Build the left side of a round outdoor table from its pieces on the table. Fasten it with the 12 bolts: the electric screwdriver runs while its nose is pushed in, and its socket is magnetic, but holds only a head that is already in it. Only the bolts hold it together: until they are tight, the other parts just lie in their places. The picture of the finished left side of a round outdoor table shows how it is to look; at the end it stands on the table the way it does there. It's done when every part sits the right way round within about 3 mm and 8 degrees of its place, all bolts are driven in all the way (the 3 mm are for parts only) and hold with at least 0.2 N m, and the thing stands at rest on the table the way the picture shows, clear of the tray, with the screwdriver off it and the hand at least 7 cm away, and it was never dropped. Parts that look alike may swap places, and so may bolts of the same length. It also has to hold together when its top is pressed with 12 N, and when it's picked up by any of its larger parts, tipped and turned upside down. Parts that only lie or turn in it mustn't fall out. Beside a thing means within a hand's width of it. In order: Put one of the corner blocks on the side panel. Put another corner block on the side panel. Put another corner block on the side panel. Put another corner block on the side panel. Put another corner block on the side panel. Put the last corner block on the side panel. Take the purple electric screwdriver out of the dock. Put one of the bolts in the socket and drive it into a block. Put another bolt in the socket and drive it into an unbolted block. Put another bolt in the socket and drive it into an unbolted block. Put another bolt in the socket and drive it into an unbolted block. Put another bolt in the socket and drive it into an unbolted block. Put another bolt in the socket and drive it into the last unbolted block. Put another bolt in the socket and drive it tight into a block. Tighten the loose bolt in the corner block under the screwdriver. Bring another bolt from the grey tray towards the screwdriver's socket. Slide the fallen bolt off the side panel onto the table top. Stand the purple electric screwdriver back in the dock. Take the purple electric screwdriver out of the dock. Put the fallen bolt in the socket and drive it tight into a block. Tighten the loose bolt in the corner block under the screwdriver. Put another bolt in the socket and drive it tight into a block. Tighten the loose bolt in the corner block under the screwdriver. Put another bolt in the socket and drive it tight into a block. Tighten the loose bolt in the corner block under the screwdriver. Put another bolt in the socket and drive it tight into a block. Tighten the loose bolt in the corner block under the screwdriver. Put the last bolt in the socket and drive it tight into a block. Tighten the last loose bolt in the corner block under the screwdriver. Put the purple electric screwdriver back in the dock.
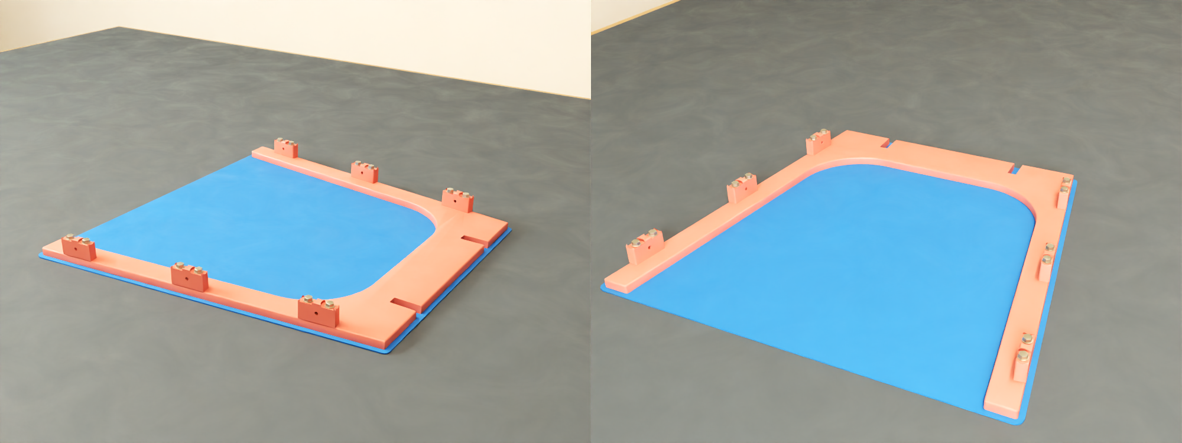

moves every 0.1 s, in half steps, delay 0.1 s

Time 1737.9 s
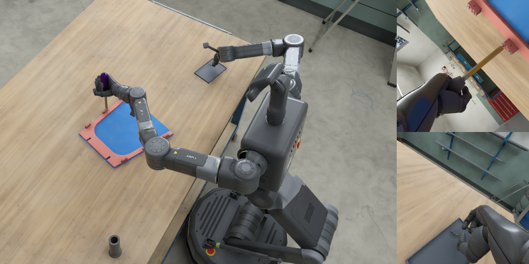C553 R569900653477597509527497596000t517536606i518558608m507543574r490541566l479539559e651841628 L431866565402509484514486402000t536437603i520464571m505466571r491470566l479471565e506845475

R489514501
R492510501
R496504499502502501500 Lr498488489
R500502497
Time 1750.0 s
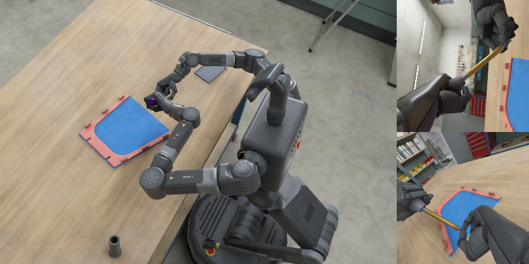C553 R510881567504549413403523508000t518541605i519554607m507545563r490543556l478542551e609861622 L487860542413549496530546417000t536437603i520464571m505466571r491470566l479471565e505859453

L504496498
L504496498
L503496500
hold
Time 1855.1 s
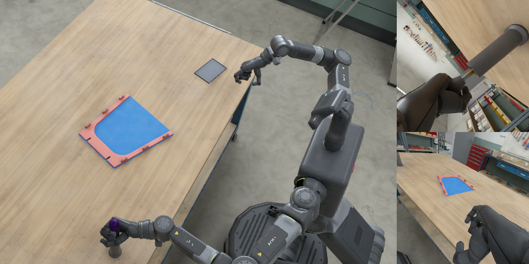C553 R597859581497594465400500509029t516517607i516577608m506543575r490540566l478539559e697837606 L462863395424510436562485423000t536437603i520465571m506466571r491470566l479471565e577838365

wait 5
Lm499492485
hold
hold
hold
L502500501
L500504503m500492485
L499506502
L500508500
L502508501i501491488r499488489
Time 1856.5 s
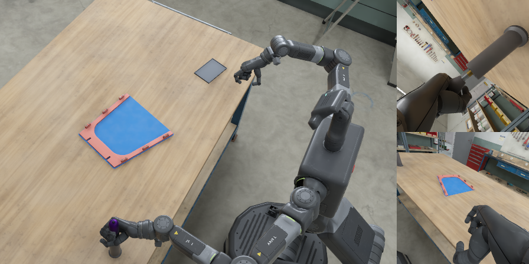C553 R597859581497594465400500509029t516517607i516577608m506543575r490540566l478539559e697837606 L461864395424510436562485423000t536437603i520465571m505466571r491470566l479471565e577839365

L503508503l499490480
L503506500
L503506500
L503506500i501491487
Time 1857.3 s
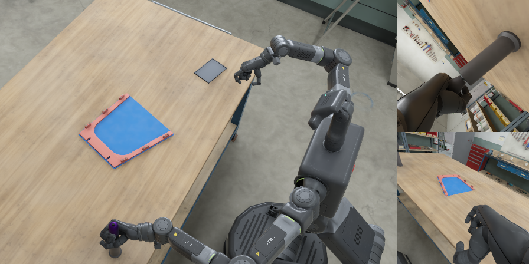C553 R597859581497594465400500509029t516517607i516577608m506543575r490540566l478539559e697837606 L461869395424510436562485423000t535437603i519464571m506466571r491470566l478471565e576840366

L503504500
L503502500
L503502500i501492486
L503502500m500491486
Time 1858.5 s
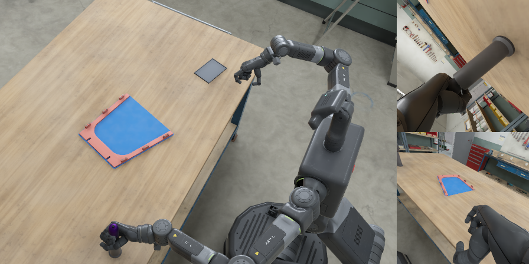C553 R597859581497594465400500509029t516517607i516577608m506543575r490540566l478539559e697837606 L461872395424510436562485423000t535437603i519464571m506466571r491470566l479471565e576841366

hold
hold
hold
Li501492486l500490481
L502496501500500500500t499499500i500496496m500497495r499495495l499494492
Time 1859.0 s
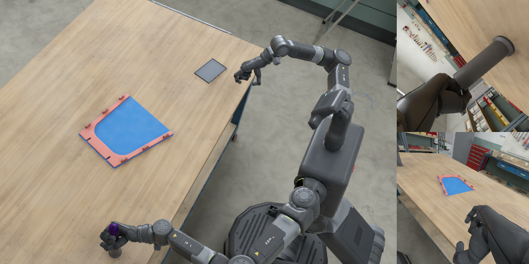C553 R597859581497594465400500509029t516517607i516577608m506543575r490540566l478539559e697837606 L461872395424510436562485423000t536437603i520465571m505466571r491470566l479471565e576841366

Lt499508508i500500515m500497502r499496498
Lt497533522i501485543m500486531r499495518l500497501
Lt486556523i503452554m499460549r497470548l498489526
Lt481562512i504433539m499440547r495436553l495458541
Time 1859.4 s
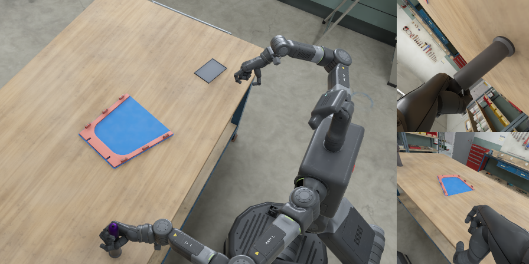C553 R597859581497594465400500509029t516517607i516577608m506543575r490540566l478539559e697837606 L461872395423510436562485423000t536446612i520465586m505464579r491469571l477469569e576841366

Lt486542502i500447513m499446526r497433537l490434532
Lt490525495i499471497m499465505r500454509l495439511
Lm500483499l504463493
Lm500491499r501490498l503486494
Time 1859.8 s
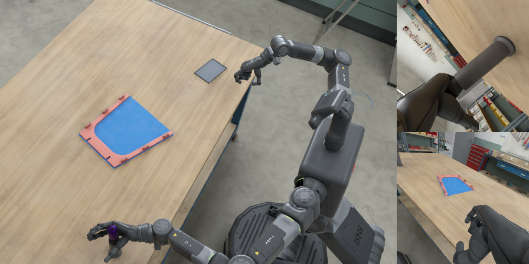C553 R597859581497594465400500509029t516517607i516577608m506543575r490540566l478539559e697837606 L461872395424510436562485423091t518507625i522399626m504402626r487403624l469409609e576841366

hold
L503498500
L512498507t500501500
L525496517l501500500
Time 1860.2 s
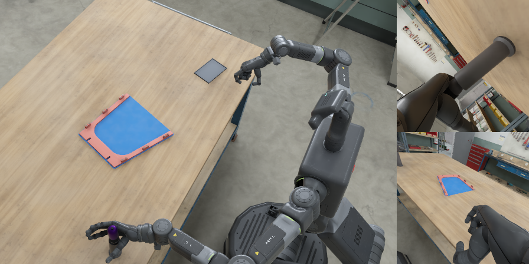C553 R597859581497594465400500509029t516517607i516577608m506543575r490540566l478539559e697837606 L461872395424510436562485423096t515511623i521398625m504394625r488393622l472396602e576841366

L543496533
L560496544
L569496551
L569496554
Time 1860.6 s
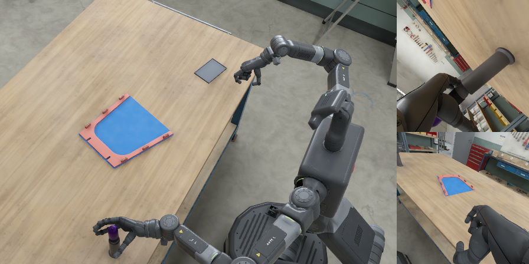C553 R597859581497594465400500509029t516517607i516577608m506543575r490540566l478539559e697837606 L468872401424510436562485423096t515512623i521398625m504394625r488393622l472396602e578840365

L568498556
L565500553
L554500544
L542498534
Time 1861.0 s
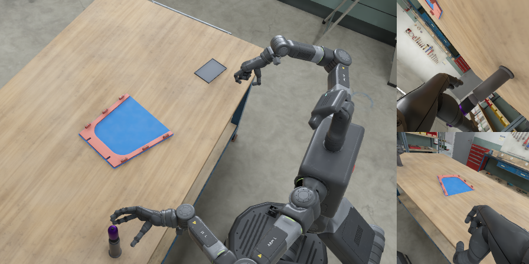C553 R597859581497594465400500509029t516517607i516577608m506543575r490540566l478539559e697837606 L480872410423510436562485423096t515512623i521398625m504394625r488393622l472396602e579841364

L526498521
L517498514
L509498508
L505498504
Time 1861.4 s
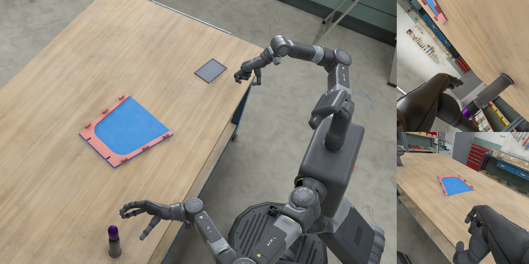C553 R597859581497594465400500509029t516517607i516577608m506543575r490540566l478539559e697837606 L488872417424510436562485423096t515512623i521398625m504394625r488393622l472396602e578842364

hold
L502498501
hold
hold
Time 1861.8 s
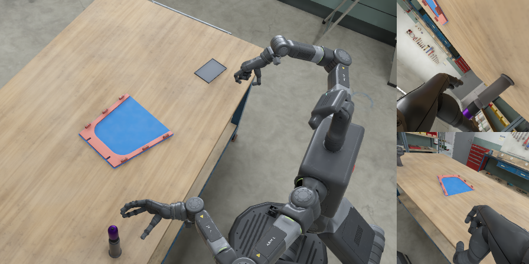C553 R597859581497594465400500509029t516517607i516577608m506543575r490540566l478539559e697837606 L488872418424510436562485423096t515512623i521398625m504394625r488393622l472396602e578842365

hold
hold
hold
hold
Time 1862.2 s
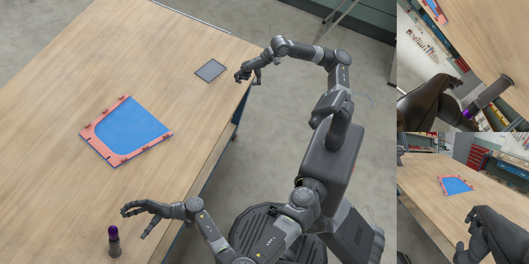C553 R597859581497594465400500509029t516517607i516577608m506543575r490540566l478539559e697837606 L488872418424510436562485423096t515512623i521398625m504394625r488393622l472396602e578842365

hold
hold
hold
hold
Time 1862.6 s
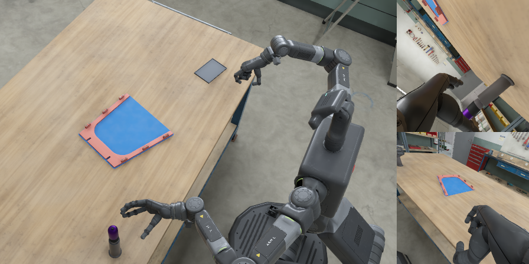C553 R597859581497594465400500509029t516517607i516577608m506543575r490540566l478539559e697837606 L488872418424510436562485423096t515512623i521398625m504394625r488393622l472396602e578842365

done
